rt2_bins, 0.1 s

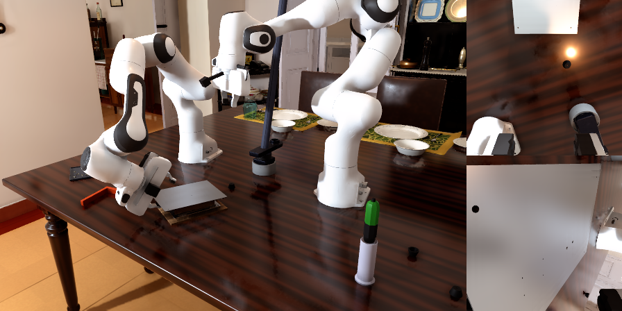R 503 -53 83, -74 32 -59, -55 23 80, 80. L 270 43 356, 9 -4 -100, -38 -93 0, 44. Camera 1250 854 632, -73 -59 -35, -63 78 -2

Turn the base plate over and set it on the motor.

0 129 127 127 128 128 128 0 128 128 128 128 128 128 115
